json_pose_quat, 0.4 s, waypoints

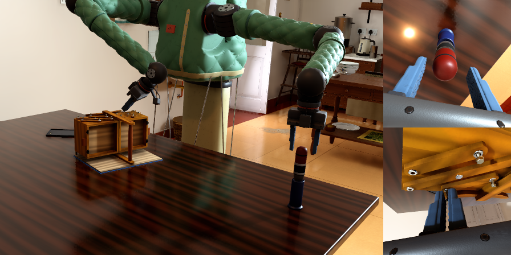R 629 127 182, 19 -62 -76, 95 31 -1, 6. L 650 925 202, 0 0 -100, -26 97 0, 59. Camera 1955 1449 631, -78 -57 -27, -60 80 5
{"right": {"position": [0.629, 0.127, 0.182], "rotation": [0.275, 0.552, 0.760, -0.205], "gripper": 0.006}, "left": {"position": [0.650, 0.925, 0.202], "rotation": [0.001, -0.131, 0.991, 0.001], "gripper": 0.059}}

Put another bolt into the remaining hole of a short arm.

{"right": {"position": [0.630, 0.127, 0.180], "gripper": 0.000}}
